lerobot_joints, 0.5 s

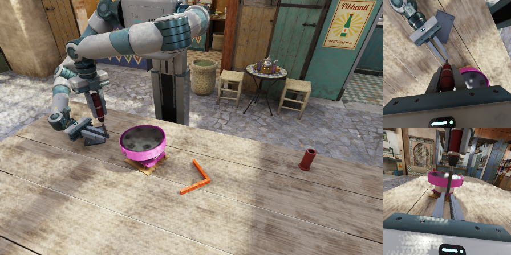R joints 31 36 -57 82 -40 52 -103, 541 -36 84, -1 100 -10, 100 1 -1, 16. L joints 95 13 -103 101 -87 78 -29, 543 -24 218, -1 1 -100, -89 45 2, 30. Torso joints 764. Base. Camera 1125 577 698, -76 -26 -59, -33 94 2
{"right_j1.pos": 30.5, "right_j2.pos": 36.0, "right_j3.pos": -56.9, "right_j4.pos": 82.2, "right_j5.pos": -40.1, "right_j6.pos": 52.4, "right_j7.pos": -102.9, "right_grip.pos": 13, "left_j1.pos": 95.3, "left_j2.pos": 12.5, "left_j3.pos": -103.1, "left_j4.pos": 101.1, "left_j5.pos": -86.8, "left_j6.pos": 77.6, "left_j7.pos": -29.3, "left_grip.pos": 23, "t1.pos": 763.6, "forward.pos": 0.0, "left.pos": 0.0, "turn_left.pos": 0.0}

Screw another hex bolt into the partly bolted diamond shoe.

{"right_j1.pos": 35.2, "right_j2.pos": 42.0, "right_j3.pos": -62.7, "right_j4.pos": 86.5, "right_j5.pos": -43.8, "right_j6.pos": 50.5, "right_j7.pos": -90.1, "right_grip.pos": 8, "left_j1.pos": 97.9, "left_j2.pos": 14.5, "left_j3.pos": -102.4, "left_j4.pos": 103.0, "left_j5.pos": -84.5, "left_j6.pos": 78.1, "left_j7.pos": -23.6, "left_grip.pos": 15, "t1.pos": 762.8, "forward.pos": 0.0, "left.pos": -0.2, "turn_left.pos": 0.0}
